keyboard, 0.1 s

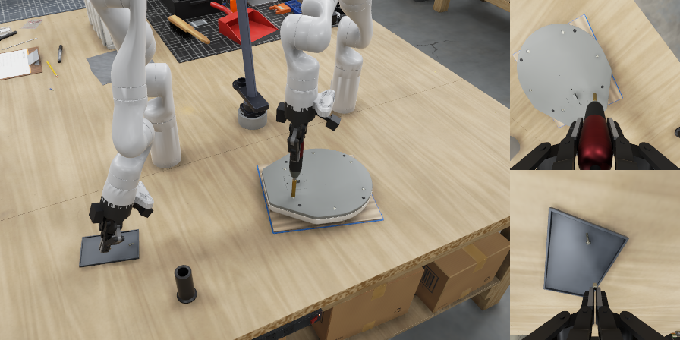R -371 923 744, -35 91 -22, 52 0 -85, 2. L 106 760 915, 0 100 -1, -30 -1 -95, 34. Camera 1741, 0 67 74, 100 0 0

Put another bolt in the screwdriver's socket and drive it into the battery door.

R> d9 r5 w3 i1 l1 x2 L> f1 x14
